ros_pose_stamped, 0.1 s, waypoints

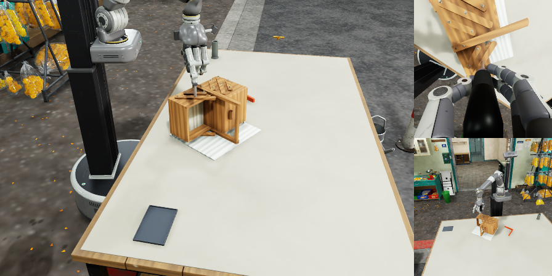R 442 -458 304, -1 0 -100, 41 -91 0, 19, tips 0 -23 175, 30 15 177, 0 19 177, -30 95 176. Base. Camera 486 -1762 855, 1 84 -55, 100 -1 0
pose: {position: {x: 0.4424, y: -0.4581, z: 0.3043}, orientation: {x: -0.977, y: -0.212, z: 0.006, w: 0.000}}
gripper: {position: 0.0191}
thumb: {thumb_x: 0.0000, thumb_y: -0.0235, thumb_z: 0.1751}
index: {index_x: 0.0303, index_y: 0.0153, index_z: 0.1773}
middle: {middle_x: 0.0000, middle_y: 0.0190, middle_z: 0.1769}
ring: {ring_x: -0.0303, ring_y: 0.0947, ring_z: 0.1764}
base: {forward: 0.0000, left: 0.0000, turn_left: 0.000}

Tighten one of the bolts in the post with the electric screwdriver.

pose: {position: {x: 0.4424, y: -0.4581, z: 0.3143}, orientation: {x: -0.978, y: -0.208, z: 0.006, w: 0.003}}
gripper: {position: 0.0051}
thumb: {thumb_x: 0.0000, thumb_y: -0.0011, thumb_z: 0.1655}
index: {index_x: 0.0303, index_y: -0.0020, index_z: 0.1702}
middle: {middle_x: 0.0000, middle_y: 0.0028, middle_z: 0.1706}
ring: {ring_x: -0.0303, ring_y: 0.0943, ring_z: 0.1765}
